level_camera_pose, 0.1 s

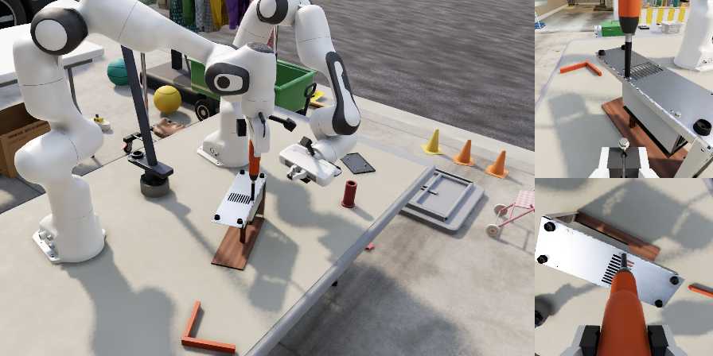R 8 669 1226, 1 100 0, 20 0 -98, 35. L 128 819 1332, -71 19 -68, -69 0 72, 2. Camera 1012, 3 53 85, 100 -6 0
R502667557501600500520500402035 L532705583429519432431500572002

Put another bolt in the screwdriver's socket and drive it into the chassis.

R503661557501600500517500401000 L532705583429519432431500572000
